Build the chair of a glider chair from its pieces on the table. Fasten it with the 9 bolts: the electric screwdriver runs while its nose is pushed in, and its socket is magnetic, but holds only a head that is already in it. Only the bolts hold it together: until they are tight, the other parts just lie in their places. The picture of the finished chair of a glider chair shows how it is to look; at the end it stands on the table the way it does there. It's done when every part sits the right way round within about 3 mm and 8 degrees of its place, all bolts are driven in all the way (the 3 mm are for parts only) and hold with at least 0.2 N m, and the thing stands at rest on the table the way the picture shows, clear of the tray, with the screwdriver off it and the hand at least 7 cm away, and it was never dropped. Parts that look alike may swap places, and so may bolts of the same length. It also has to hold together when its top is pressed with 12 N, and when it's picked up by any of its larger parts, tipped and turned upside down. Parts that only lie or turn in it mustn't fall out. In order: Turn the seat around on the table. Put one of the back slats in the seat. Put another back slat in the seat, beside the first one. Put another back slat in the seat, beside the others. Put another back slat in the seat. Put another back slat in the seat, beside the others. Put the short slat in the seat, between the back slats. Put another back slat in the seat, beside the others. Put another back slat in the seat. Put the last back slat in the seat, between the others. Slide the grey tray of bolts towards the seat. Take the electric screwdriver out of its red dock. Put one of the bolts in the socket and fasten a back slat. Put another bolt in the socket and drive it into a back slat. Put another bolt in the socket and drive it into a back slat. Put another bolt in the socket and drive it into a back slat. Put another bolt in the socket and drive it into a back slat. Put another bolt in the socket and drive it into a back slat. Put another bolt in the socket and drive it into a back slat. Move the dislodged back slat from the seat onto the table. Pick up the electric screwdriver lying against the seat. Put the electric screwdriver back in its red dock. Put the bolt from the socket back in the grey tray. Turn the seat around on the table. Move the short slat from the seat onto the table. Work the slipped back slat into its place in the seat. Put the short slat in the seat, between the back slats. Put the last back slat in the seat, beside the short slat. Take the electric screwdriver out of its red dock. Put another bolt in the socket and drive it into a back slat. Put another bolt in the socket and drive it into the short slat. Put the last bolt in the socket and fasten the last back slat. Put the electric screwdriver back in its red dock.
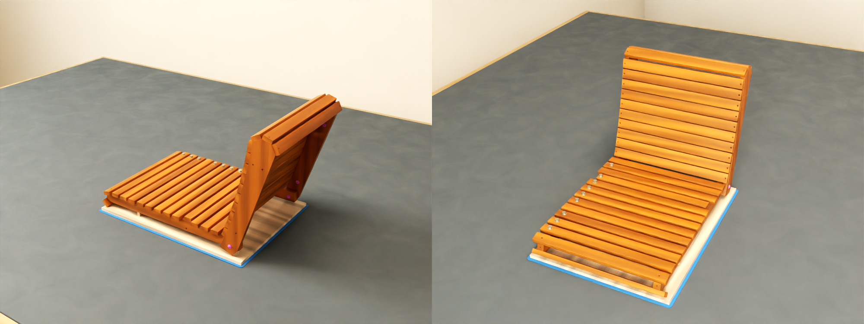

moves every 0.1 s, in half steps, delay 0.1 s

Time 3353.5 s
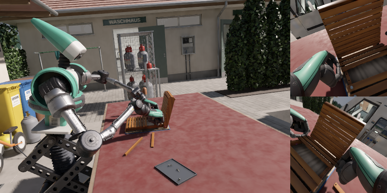C513 R512610529513595529592477533000t521544580i518546624m506543574r490540566l478538560e435590440 L509615581507592463400505494000t517459605i520451607m506455562r490457555l478458551e414544642

Ri499504501
hold
Ri499503501
Ri499504501
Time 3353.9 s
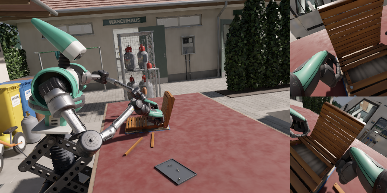C513 R512610529513595529592477533000t521544580i517547624m506543574r490540566l478538560e435590440 L509615581507592463400505494000t517459605i520451607m506455562r490457555l478458551e414544642

R502500501
hold
R503500499i499504501
R503500499
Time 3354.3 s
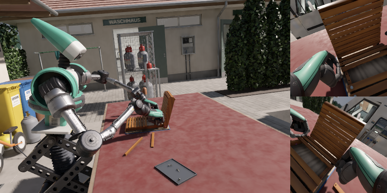C513 R512610530513595529592478533000t521544580i517547624m506543574r490540566l478538560e435590440 L509615581507592463400505494000t517459605i520451607m506455562r490457555l478458551e414544642

Ri499505502
R502500501
R500500500
R497500501
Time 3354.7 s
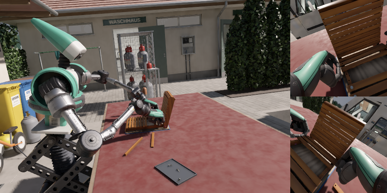C513 R513611529513595529592478533000t521544580i517550625m506543574r490540566l478538560e436590440 L509615581507592463400505494000t517459605i520451607m506455562r490457555l478458551e414544642

R497500501
hold
hold
hold
